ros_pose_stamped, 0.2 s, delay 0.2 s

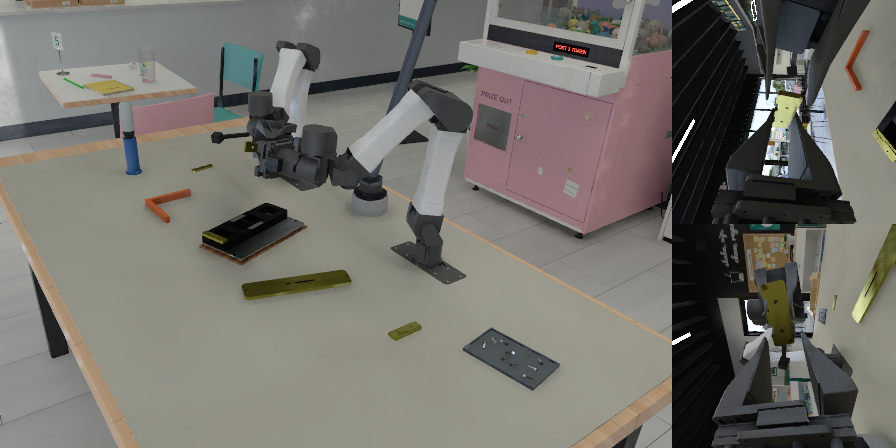R 312 -10 239, 14 99 4, 21 1 -98, 42. L 338 9 244, 39 -92 5, 19 3 -98, 23. Camera 965 1171 723, -52 -72 -45, -82 58 3
right_pose: {position: {x: 0.3115, y: -0.0095, z: 0.2385}, orientation: {x: -0.694, y: -0.021, z: -0.126, w: 0.709}}
right_gripper: {position: 0.0418}
left_pose: {position: {x: 0.3375, y: 0.0088, z: 0.2442}, orientation: {x: -0.077, y: 0.685, z: -0.693, w: 0.210}}
left_gripper: {position: 0.0234}

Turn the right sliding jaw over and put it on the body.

right_pose: {position: {x: 0.3132, y: -0.0391, z: 0.2349}, orientation: {x: -0.694, y: -0.017, z: -0.121, w: 0.709}}
left_pose: {position: {x: 0.3432, y: 0.0105, z: 0.2295}, orientation: {x: -0.066, y: 0.708, z: -0.668, w: 0.218}}
left_gripper: {position: 0.0134}
